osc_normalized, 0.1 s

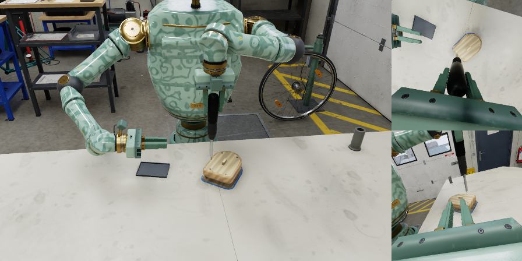R 453 -151 146, 0 100 -7, 100 0 0, 17. L 495 7 293, 0 0 -100, 0 100 0, 35. Camera 1355 -145 756, -84 10 -53, 11 99 0

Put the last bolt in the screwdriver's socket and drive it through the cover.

[0.000, -0.017, 0.005, 0.000, 0.000, 0.000, 0.70, 0.038, 0.064, -0.036, 0.000, 0.000, 0.000, 0.55]
